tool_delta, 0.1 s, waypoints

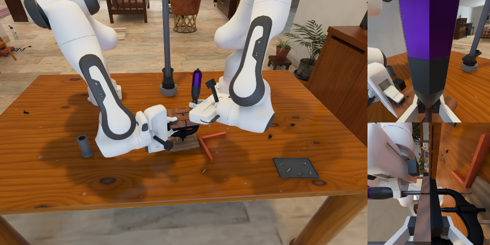R -32 536 648, 89 0 47, 0 100 0, 34. L 47 462 689, -83 11 54, 55 10 83, 11. Camera 669, 1 63 78, 100 -1 0

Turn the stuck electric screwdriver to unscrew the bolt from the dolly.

R501499499501500500466 L499502499518498497489
